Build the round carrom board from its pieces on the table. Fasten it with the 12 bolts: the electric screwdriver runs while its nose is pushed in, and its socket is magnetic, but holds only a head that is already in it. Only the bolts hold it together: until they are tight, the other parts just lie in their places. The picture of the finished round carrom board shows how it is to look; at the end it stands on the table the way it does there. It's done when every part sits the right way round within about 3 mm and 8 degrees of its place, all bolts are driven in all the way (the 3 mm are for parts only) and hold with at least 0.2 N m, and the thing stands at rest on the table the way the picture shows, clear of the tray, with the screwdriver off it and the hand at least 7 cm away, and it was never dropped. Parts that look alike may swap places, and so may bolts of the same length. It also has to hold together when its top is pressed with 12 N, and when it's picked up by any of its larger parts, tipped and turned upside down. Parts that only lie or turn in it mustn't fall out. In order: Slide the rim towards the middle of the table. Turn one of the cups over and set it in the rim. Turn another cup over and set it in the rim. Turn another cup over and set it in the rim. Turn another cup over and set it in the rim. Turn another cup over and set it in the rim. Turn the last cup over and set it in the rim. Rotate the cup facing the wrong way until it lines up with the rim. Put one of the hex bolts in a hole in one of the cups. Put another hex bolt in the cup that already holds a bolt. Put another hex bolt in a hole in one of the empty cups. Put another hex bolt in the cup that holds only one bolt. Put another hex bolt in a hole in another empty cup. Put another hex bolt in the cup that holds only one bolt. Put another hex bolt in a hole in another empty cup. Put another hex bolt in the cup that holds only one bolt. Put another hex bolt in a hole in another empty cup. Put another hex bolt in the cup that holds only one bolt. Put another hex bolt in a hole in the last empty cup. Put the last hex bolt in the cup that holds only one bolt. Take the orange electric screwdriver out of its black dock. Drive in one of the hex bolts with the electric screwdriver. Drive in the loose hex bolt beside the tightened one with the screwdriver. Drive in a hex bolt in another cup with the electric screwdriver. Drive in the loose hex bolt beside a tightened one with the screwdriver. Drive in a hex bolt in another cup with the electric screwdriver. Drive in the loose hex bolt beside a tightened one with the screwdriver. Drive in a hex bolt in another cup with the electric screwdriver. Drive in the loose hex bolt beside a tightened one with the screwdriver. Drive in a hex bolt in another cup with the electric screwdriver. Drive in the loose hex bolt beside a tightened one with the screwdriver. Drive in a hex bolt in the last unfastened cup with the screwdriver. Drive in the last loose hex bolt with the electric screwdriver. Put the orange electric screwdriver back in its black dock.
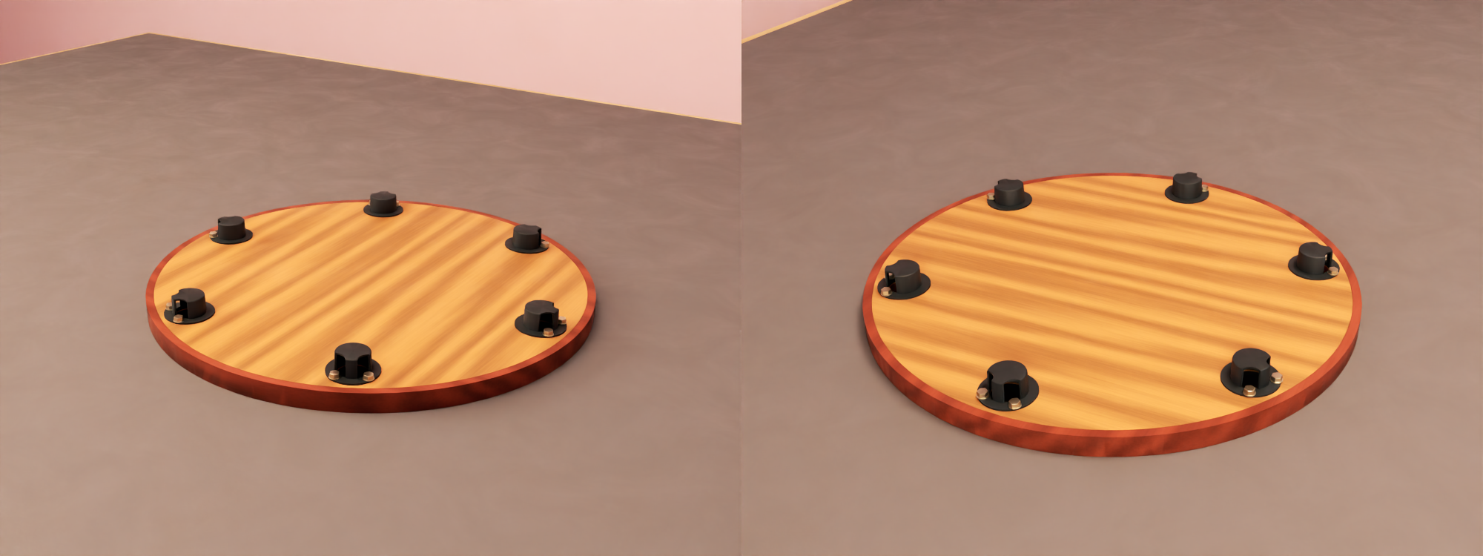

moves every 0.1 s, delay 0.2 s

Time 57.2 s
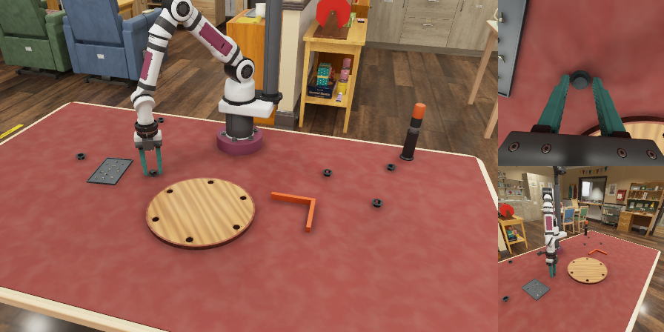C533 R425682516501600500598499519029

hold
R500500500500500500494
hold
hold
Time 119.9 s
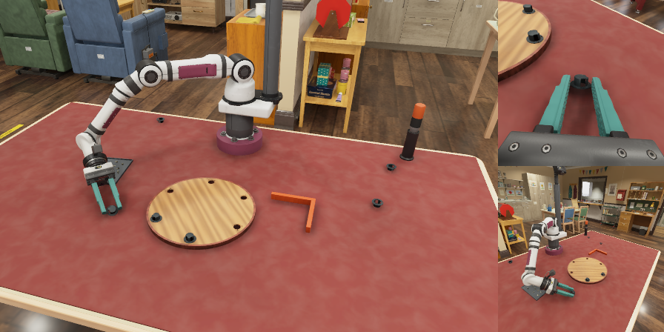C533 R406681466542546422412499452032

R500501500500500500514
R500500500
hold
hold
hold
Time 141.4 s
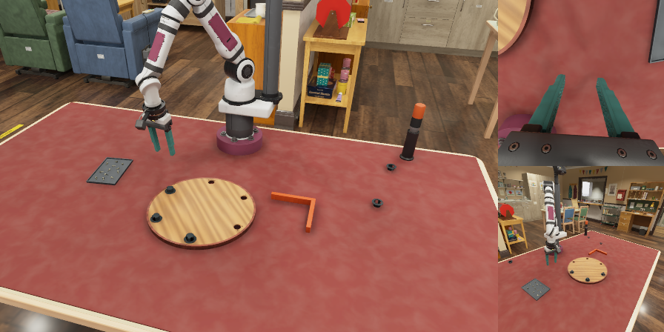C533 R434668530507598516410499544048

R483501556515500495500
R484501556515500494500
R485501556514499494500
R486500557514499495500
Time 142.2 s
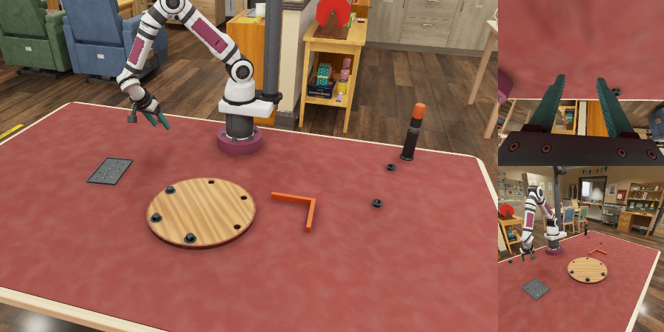C533 R422668580525583551410500544048

R484500554515499494500
R486506550513499495500
R487515544511499496500
R491520531508499497500
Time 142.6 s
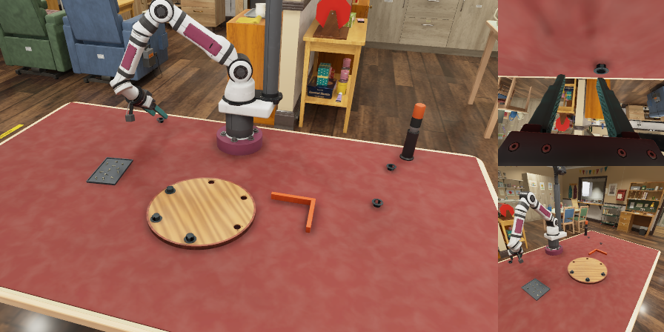C533 R417668600531571563410500544048

R495520517505499499500
R498514507
R499507502
hold
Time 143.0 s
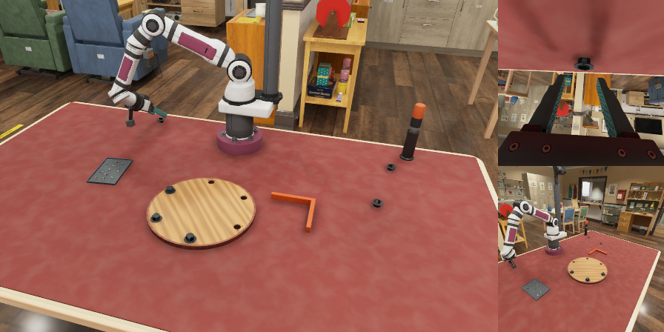C533 R413674613535562570410500544048

hold
R500500500
hold
hold
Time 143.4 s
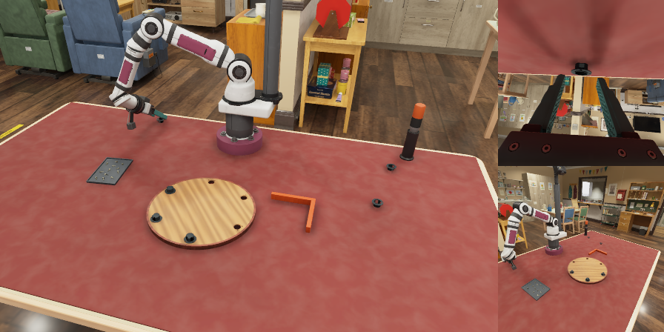C533 R413676614533562571410499543048

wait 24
R500501500
R500504500
R500507500
R501508500
R501508500
R500506500
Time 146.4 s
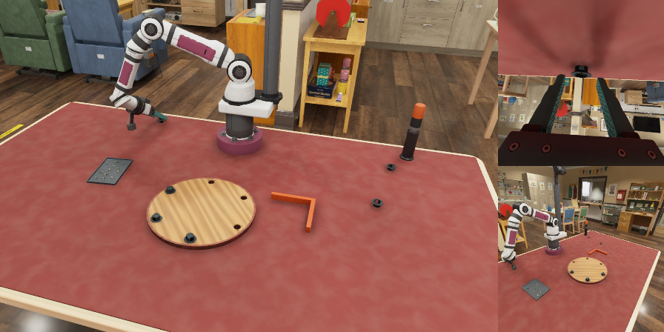C533 R413678614534562571410499543048

R500505499
R500503500
R500502500
hold
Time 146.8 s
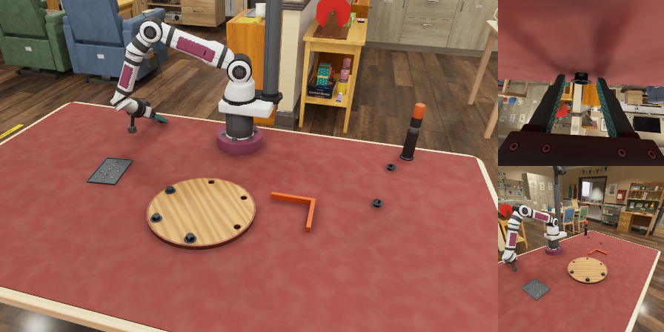C533 R414681614534562571410499543048

hold
R500500500500500500497
R500500500500500500496
R500500500500500500497
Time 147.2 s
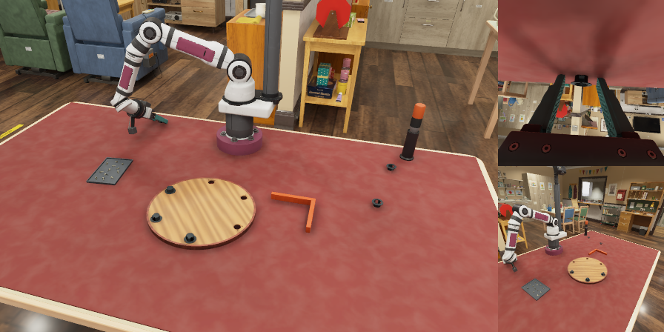C533 R413681614534562571410499543048

hold
R500500500500500500497
hold
R500500500500500500497
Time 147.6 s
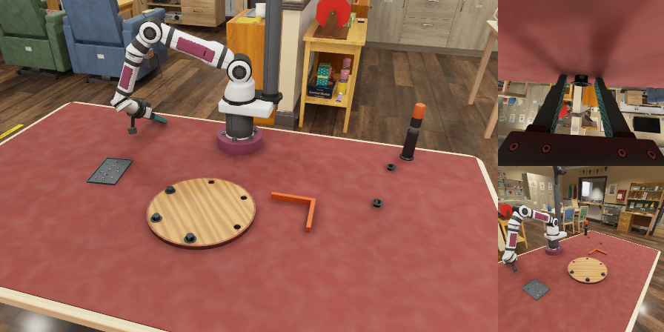C533 R413681614534562571410499543039

hold
R500500500500500500497
hold
R500500500500500500497
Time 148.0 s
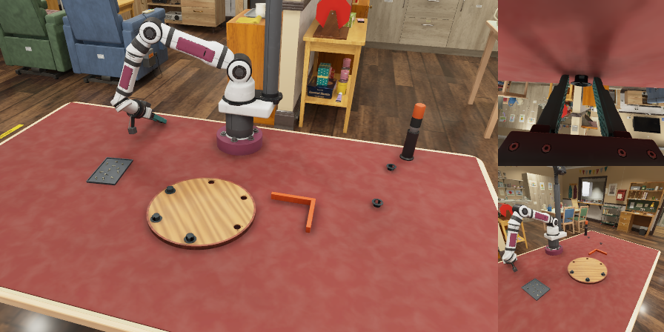C533 R413681614534562571410499543033

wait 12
R500499500
R500496500
R500490500
R500481497498499499500
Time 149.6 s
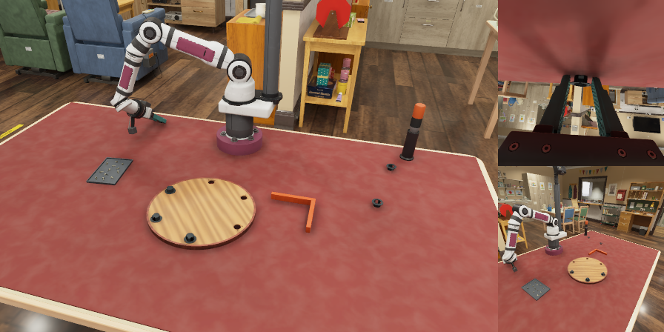C533 R413680614533562571410499543032

R501476492495498499500
R503479484491497498500
R504485478487495497500
R505493473484494496500
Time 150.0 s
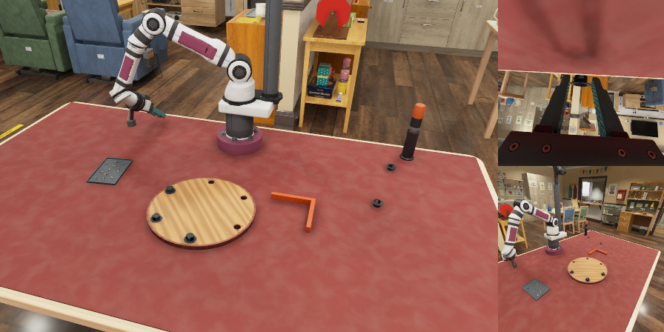C533 R414672610532566568409503540032

R505498470482494496500
R505500469481494496500
R505500469480494496500
R505500468480493496500
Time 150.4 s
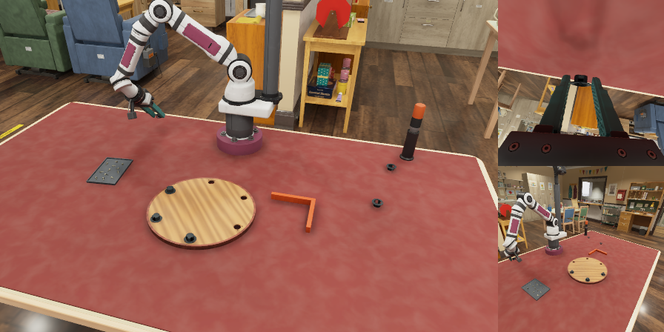C533 R415670598530580553406516529032

R505500468481493496500
R505500469481494496500
R505500469480494496500
R505500469480494496500
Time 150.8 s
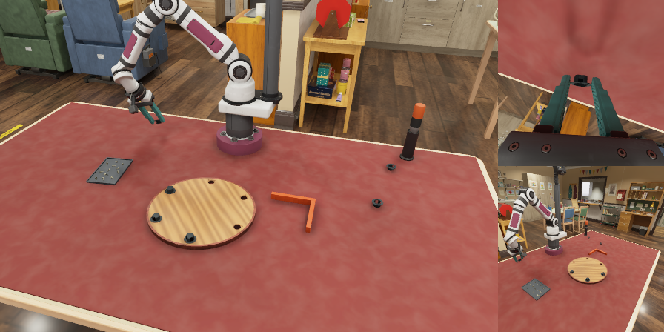C533 R417670587529589536404525515032

R505500469480493497500
R505500469480493497500
R505500468480494496500
R505500468480494496500
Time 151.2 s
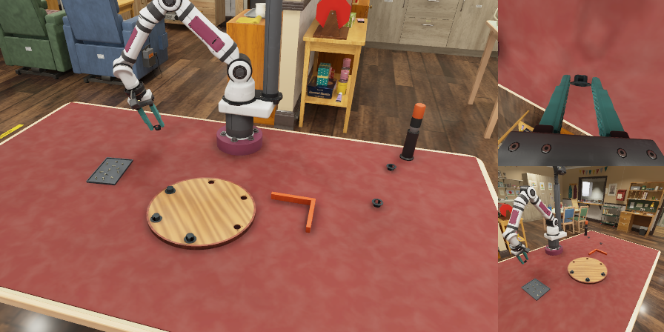C533 R419670574530594514405531498032

R505501469480493496500
R505501469480493496500
R504501468480494496500
R504501468480494496500
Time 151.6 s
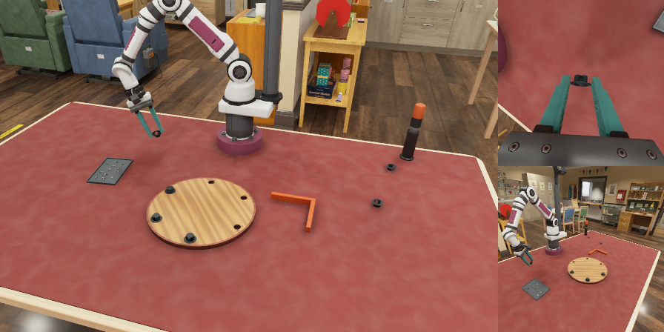C533 R421671560535593489408532478032

R505501468480493496500
R505501468480493496500
R505501468480494497500
R505500469480494497500
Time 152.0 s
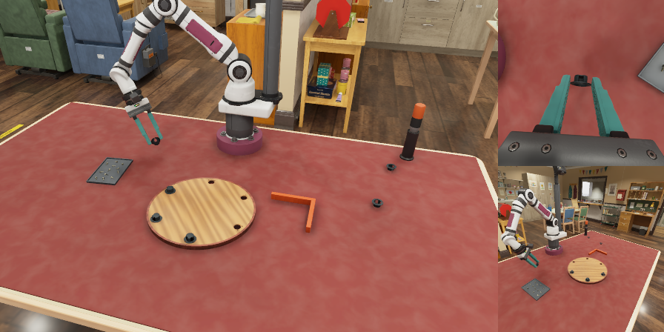C533 R422671546542585468413529461032

R505500469480494496500
R505500468480493496500
R506501468480493496500
R506501468480494496500
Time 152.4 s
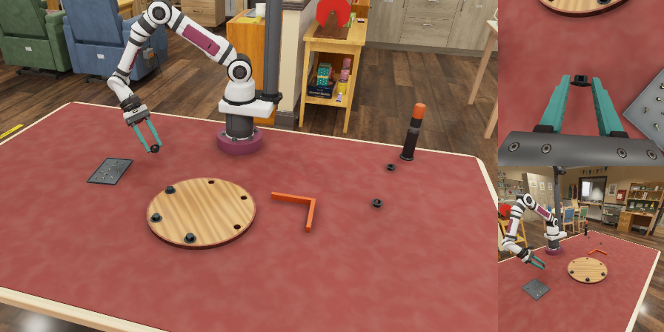C533 R424671533550572451418519446032

R505502468481494497500
R505503470482494497500
R504506473483495497500
R502513480487496498500
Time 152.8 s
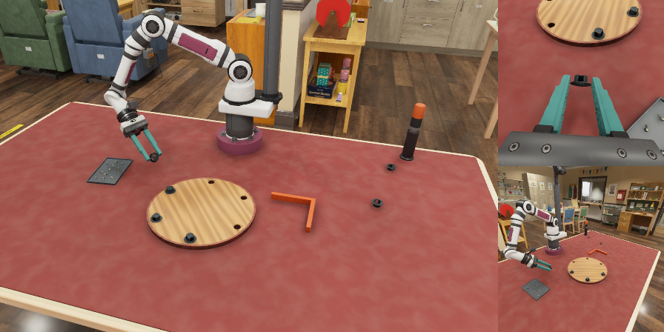C533 R426672521557557441424509436032

R501518487492498499500
R500517494496499499500
R500512498
R499507501
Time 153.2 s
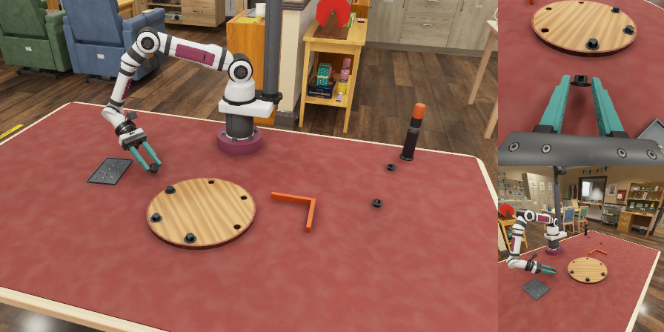C533 R427678514562545436428500431032

R498504502
R497503503
R497503503
R497504502
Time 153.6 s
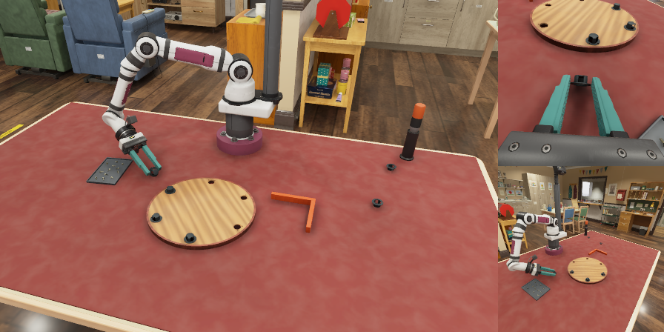C533 R426680515562545436428500431032

R498504502
R499504502
R499504501
hold
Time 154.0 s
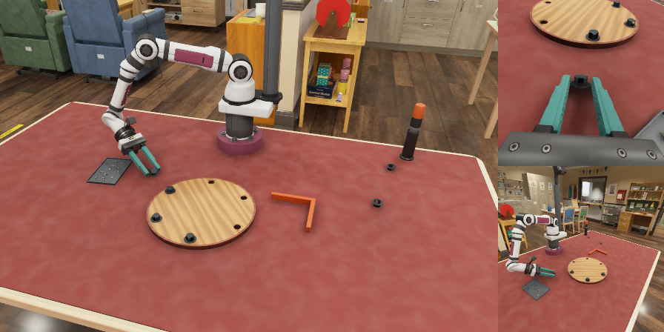C533 R425681515562545436428500431032

R500501500500500500514
R500500500
hold
hold
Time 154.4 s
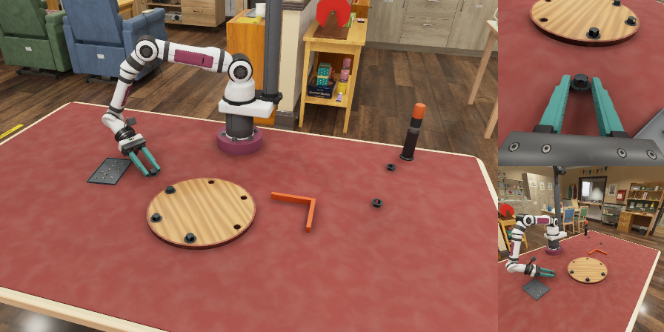C533 R425682516562545435428500431032

hold
hold
hold
hold
hold
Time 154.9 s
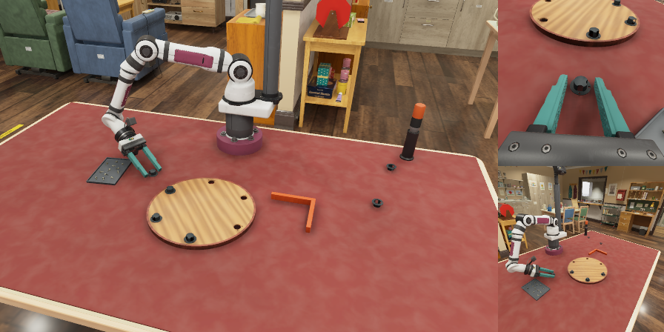C533 R425682516562545436428500431046

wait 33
R500499500500499502500
R500498500501497504500
R499497500503495508500
R500497500505492511500
R500497500505490514500
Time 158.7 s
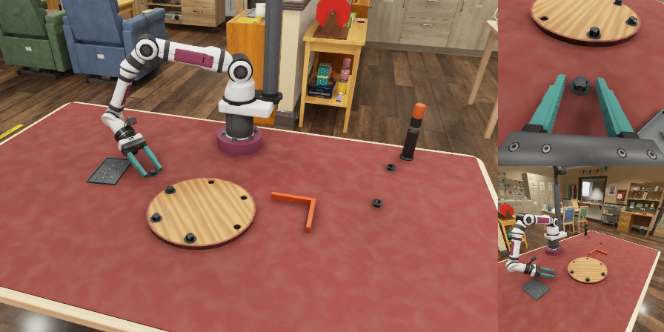C533 R425681516562548438430498429046

R500498500505489515500
R500498500505489515500
R499499501506489514500
R499499501506489514500
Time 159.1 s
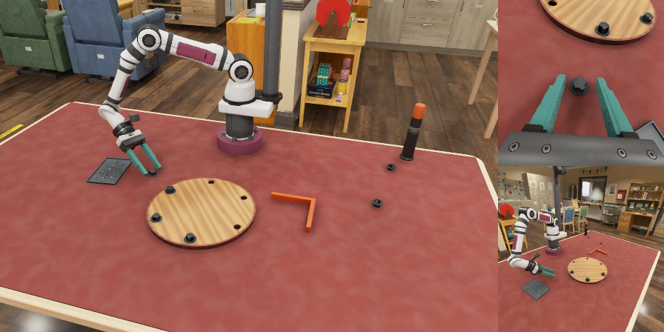C533 R425680516558565450442490419046

R500499500505489514500
R500500500505489515500
R499500501505489515500
R499500501506490515500
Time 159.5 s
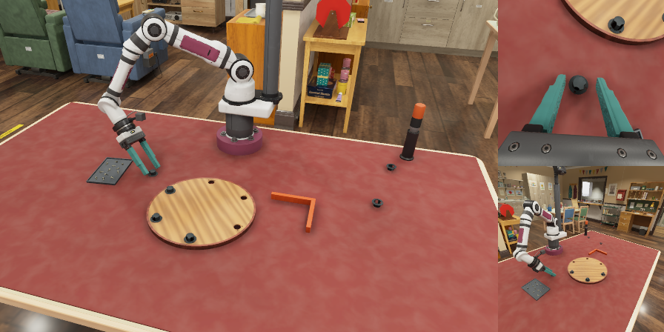C533 R424680516550579465457487410046

R499500501506490515500
R500501500506489514500
R500502501506489514500
R500502501505489515500
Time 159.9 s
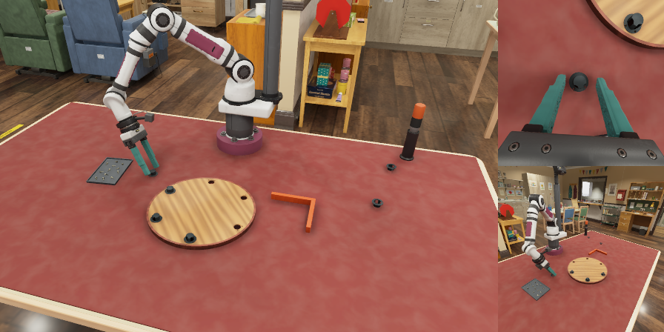C533 R424680516535591478474487404046

R500502500505489515500
R500503500506490514500
R500503501506490514500
R500503501505490513500
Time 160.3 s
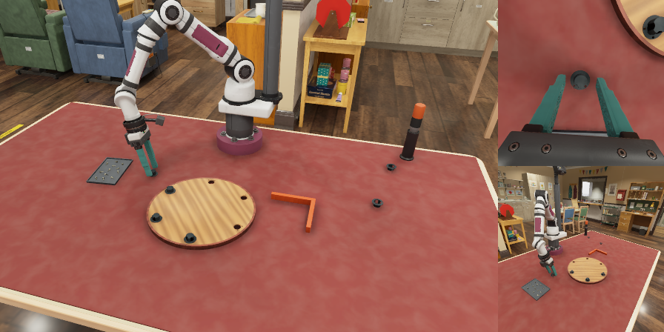C533 R424681516518598491492492401046

R500504500504492511500
R500503499502495507500
hold
hold
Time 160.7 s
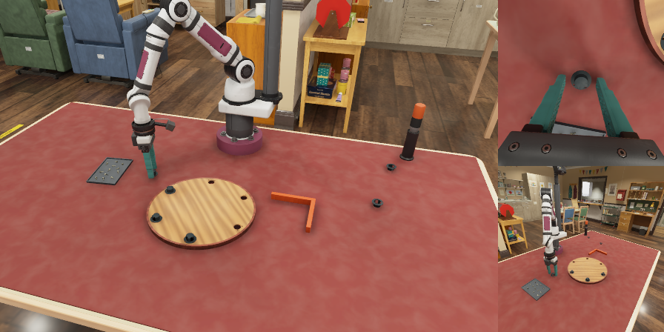C533 R424682516503600498505498400046

hold
R500500500500500500494
hold
hold
R500500500500500500494
